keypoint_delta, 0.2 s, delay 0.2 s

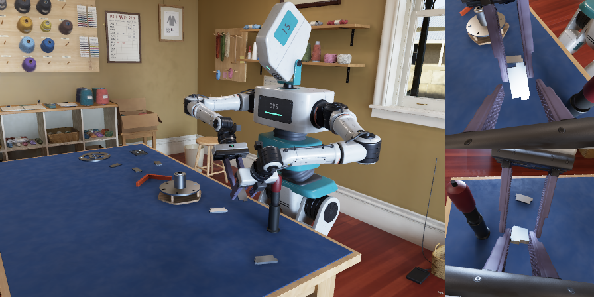R 72 460 1201, 25 74 -62, -93 0 -37, 33. L 82 478 1175, -25 71 66, 93 0 36, 62. Base. Camera 622, 1 26 97, 100 -3 0

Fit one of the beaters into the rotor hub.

R499499502490500496508500503 L504490491
